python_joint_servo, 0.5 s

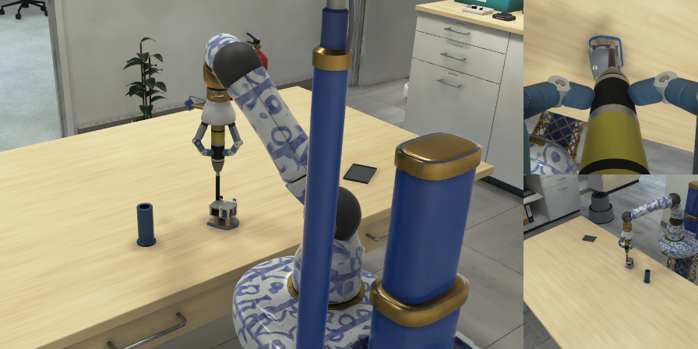R joints -31 37 -57 89 32 72 67, 543 -62 190, 0 0 -100, -15 -99 0, 29, tips 0 -23 132, 23 10 132, -16 11 132. Torso joints 455. Base. Camera -744 821 884, 70 -56 -43, -61 -79 3
arm.servo_j([-0.538, 0.641, -0.998, 1.556, 0.560, 1.255, 1.169])
arm.gripper.move(0.029)
arm.move_thumb(0.000, -0.023, 0.132)
arm.move_index(0.023, 0.010, 0.132)
arm.move_middle(-0.016, 0.011, 0.132)
torso.move(0.455)
base.move(0.000, 0.000, 0.000)

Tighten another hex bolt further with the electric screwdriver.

arm.servo_j([-0.508, 0.620, -0.948, 1.552, 0.523, 1.243, 0.886])
arm.gripper.move(0.014)
arm.move_thumb(0.000, -0.007, 0.121)
arm.move_index(0.002, -0.001, 0.118)
arm.move_middle(0.003, -0.001, 0.117)
